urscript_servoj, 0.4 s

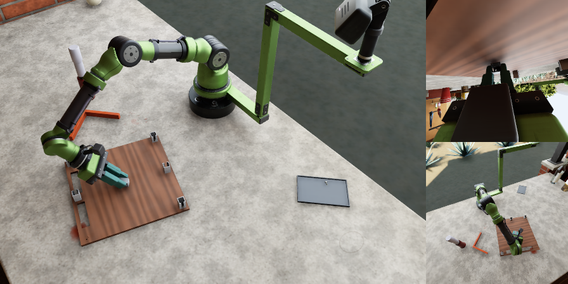R joints 5 63 16 63 -17 107 7, 440 129 29, -53 45 -72, -64 -76 -1, 18. Camera 659 857 970, -41 -54 -74, -79 61 0
servoj([0.0918, 1.0971, 0.2808, 1.0970, -0.3026, 1.8633, 0.1272])
rq_move(205)

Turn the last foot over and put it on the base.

servoj([0.0506, 0.9995, 0.2682, 1.1282, -0.3029, 1.7887, 0.1779])
rq_move(254)
